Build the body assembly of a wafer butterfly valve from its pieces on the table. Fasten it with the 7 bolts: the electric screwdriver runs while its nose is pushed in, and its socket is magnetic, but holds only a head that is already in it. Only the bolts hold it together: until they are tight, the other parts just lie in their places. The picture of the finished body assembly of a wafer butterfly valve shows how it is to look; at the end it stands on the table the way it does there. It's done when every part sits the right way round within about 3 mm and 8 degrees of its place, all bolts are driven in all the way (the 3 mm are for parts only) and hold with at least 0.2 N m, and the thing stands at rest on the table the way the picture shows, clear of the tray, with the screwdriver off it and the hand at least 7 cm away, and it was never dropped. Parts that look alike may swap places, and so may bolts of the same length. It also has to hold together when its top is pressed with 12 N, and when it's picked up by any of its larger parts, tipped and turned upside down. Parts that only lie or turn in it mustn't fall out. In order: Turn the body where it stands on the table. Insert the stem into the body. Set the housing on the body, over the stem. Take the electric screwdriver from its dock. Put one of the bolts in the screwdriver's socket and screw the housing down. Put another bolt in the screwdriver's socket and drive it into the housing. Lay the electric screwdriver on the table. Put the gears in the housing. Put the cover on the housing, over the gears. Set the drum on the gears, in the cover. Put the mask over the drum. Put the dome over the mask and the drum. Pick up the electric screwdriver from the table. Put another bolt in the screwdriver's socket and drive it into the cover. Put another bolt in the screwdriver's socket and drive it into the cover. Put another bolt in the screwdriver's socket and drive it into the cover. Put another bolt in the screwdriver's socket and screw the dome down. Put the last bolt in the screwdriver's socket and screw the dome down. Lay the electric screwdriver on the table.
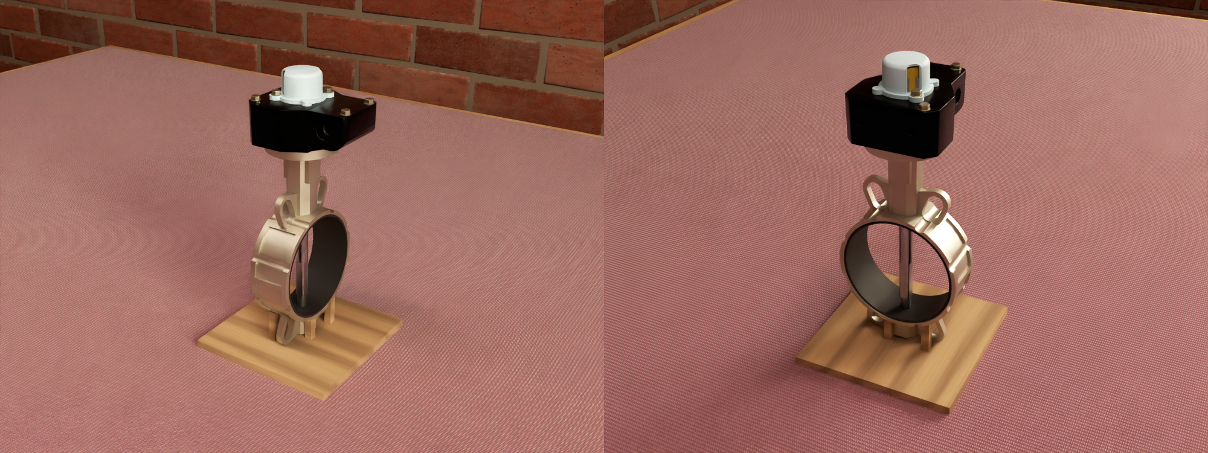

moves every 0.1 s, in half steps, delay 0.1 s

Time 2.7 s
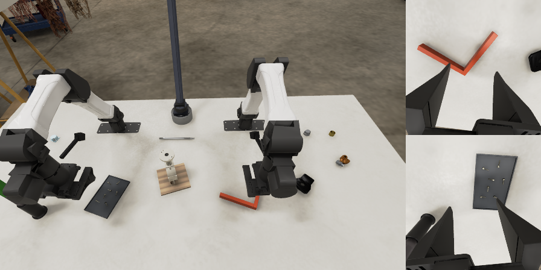C549 R397650339501600502600499501075 L543653337499600501600501499075

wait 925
R500496500
R500496500498500501500
hold
hold
hold
hold
hold
hold
R505494497497500502494
R520488495490496506500
R542480492482492509500
R573472489472484512500
R599462490463478513500
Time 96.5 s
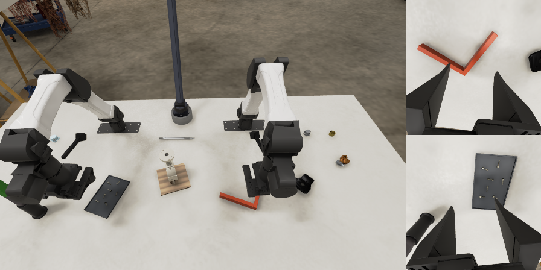C549 R399649338500600500600500503069 L543653337499600501600501499075

R616450491455476511500
R620442494450476509500
R620440503448478506500
R621436512445480502500
R623436522446482500500
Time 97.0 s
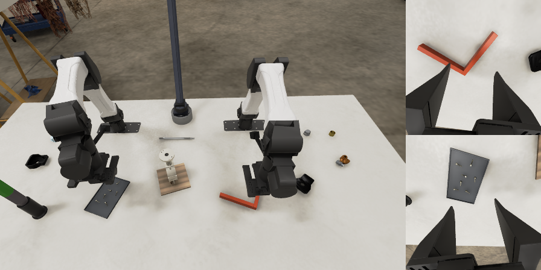C549 R421642340497598479598508521069 L543653337499600501600501499075

R622432532443484494500
R621430542444488489500
R617430551443492483500
R614434562446494476500
R612438566448496468500
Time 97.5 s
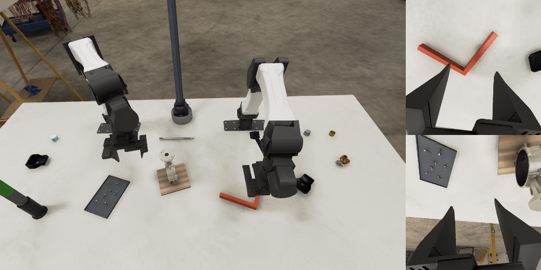C549 R444631349506588453594512533069 L543653337499600501600501499075

R608448568452498463500
R601460556457502458500
R586480528465506460500
R569502498472508465500
R552528474482510478500
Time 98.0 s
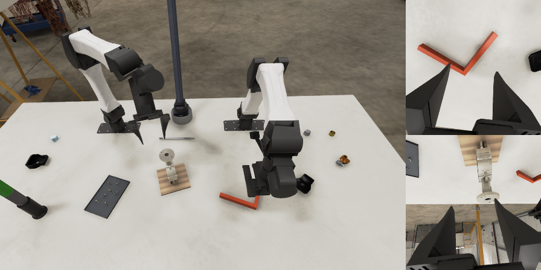C549 R461626363524573436592503538069 L543653337499600501600501499075

R537542464491508489500
R525540464497502495500
R519536470499498498500
R513532478
R505520485501498502500
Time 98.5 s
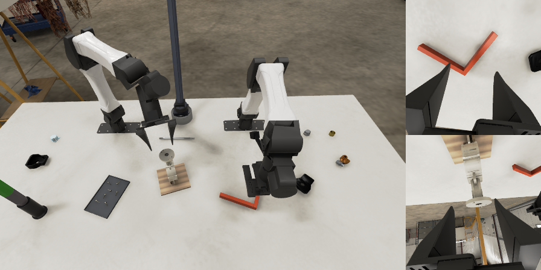C549 R467630359527569432593499536069 L543653337499600501600501499075

R505502492499500498500
R502494496498502497500
R502492496
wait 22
R506492494
R520486486494506494500
R531482474489508490500
R532486460489512490500
R529494450489514493500
R519516454493510500500
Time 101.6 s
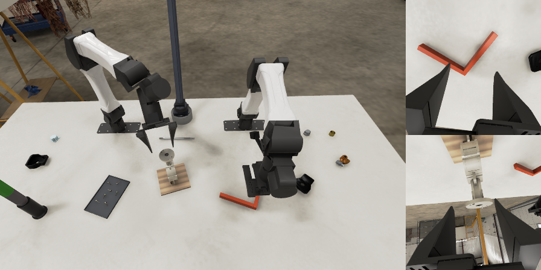C549 R467631358526568432594499535069 L543653337499600501600501499075

R509534464496504505500
R511536475499500503500
R512530481500498500500
R510526485
R506522490
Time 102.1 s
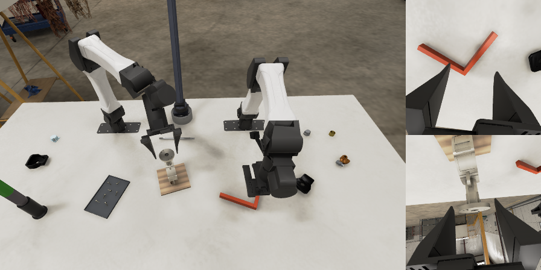C549 R470634353525567430595499533069 L543653337499600501600501499075

R502508492500500500500
R499496494
R497494495
R498494497499500498500
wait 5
R498496497500500500460
R498496497500500500460
R498496497500500500460
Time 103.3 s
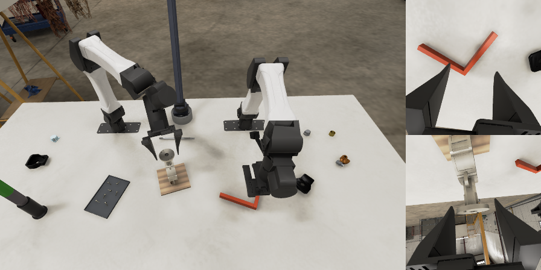C549 R471634352525566430594499533058 L543653337499600501600501499075

R498496497499500498490
R498496497499500498490
R498496497499500498490
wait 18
R500492496
R502458492493494492500
R503416486486486488500
R509410483482472485500
R515420482480458486500
R516422484477448486500
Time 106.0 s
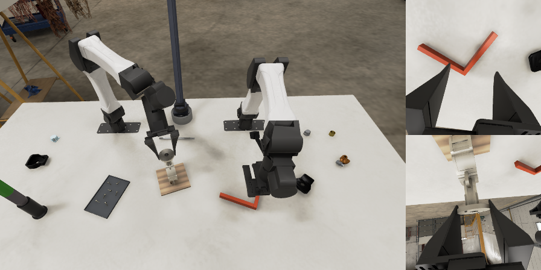C549 R471633352528566431593500537050 L543653337499600501600501499075

R518426483476444487500
R520432483474440488500
R520438486474438488500
R521440488473436490500
R521440488472434489500
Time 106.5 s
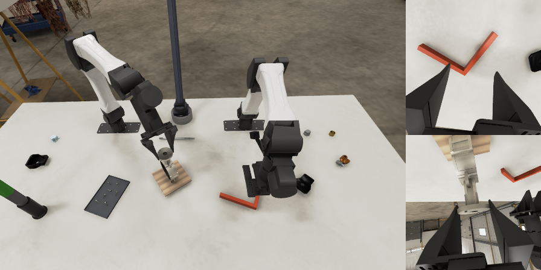C549 R470631351543566438581502559050 L543653337499600501600501499075

R521442488476434491500
R524448486480432493500
R525450487480432493500
R525450487480432493500
R526450489480432493500
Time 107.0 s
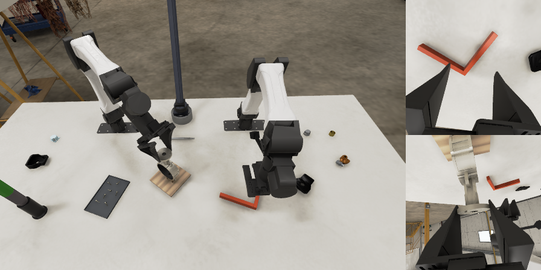C549 R469631351560566455555506583050 L543653337499600501600501499075

R524454490481432492500
R524458493481434492500
R522460494483436491500
R522464494483444491500
R522468494485454490500
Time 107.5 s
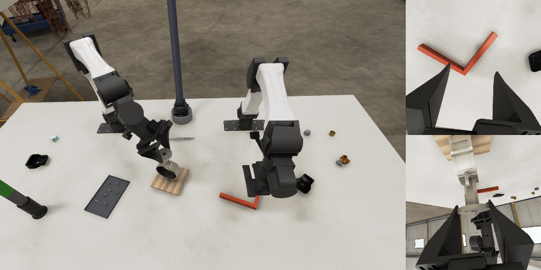C549 R470632350570567474527509596050 L543653337499600501600501499075

R523480491487464489500
R523494488
R522498487
R519498489490488487500
hold
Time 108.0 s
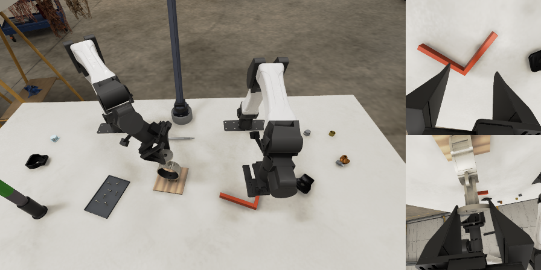C549 R471634351572567484512510599050 L543653337499600501600501499075

hold
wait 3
R514492489492494491500
R509492495494496494500
R502492499499500498520
hold
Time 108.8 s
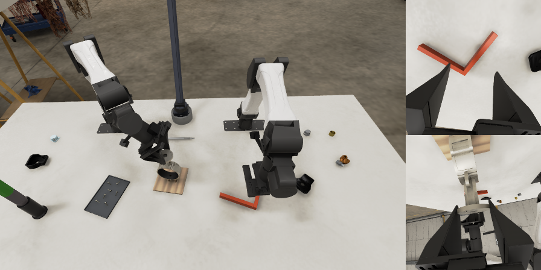C549 R471634351573567485512510599050 L543653337499600501600501499075

R500494500
hold
hold
hold
hold
hold
hold
hold
hold
hold
hold
hold
hold
hold
hold
hold
hold
hold
hold
hold
hold
hold
hold
hold
hold
hold
hold
hold
hold
hold
hold
hold
hold
hold
hold
hold
hold
hold
hold
hold
hold
hold
hold
hold
hold
hold
hold
hold
hold
hold
hold
hold
hold
hold
hold
hold
hold
hold
hold
hold
hold
hold
hold
hold
hold
hold
hold
hold
hold
hold
hold
hold
hold
hold
hold
hold
hold
L500498500
L499496498498500501500
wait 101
R496486500 L492494502498504501460
R485464502496498498500 L476490510498514501460
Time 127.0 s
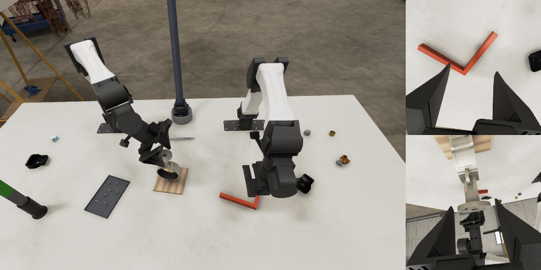C549 R471634351573567484512510599070 L543653337499600501600501499075

R477442504497500495500 L454486520498526501460
R470422504501506490500 L428484536502538499476
R469396495500512481460 L405484552503548501500
R475374482495516468460 L391482563504554502500
R480374479496520458464 L390480570505554504500
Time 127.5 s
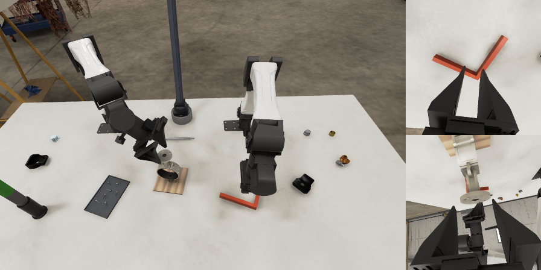C549 R468628349574565482515510598051 L533653340499600503599502483027

R479394485502522457500 L399480577505554504500
R479406489506522455500 L407482586508554502500
R480402491504522451500 L416484594509554499500
R479398496503520450500 L425482601511554498500
R474396504500516449500 L434482607512554497500
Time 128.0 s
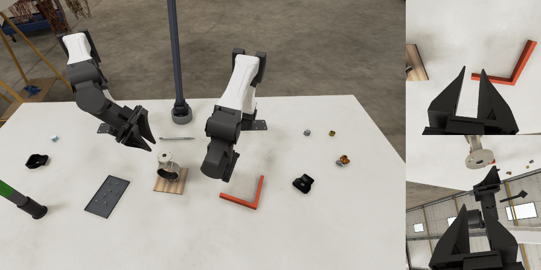C549 R462612346582549471530505595026 L515651352500600506588503453027

R473394509496512451500 L447480606510554494500
R474398515493508457500 L461480602509554488500
R477410521490504464500 L469480600508554486500
R484428524493502472500 L470482597506556487500
R487446522494500478500 L470484597506556490500
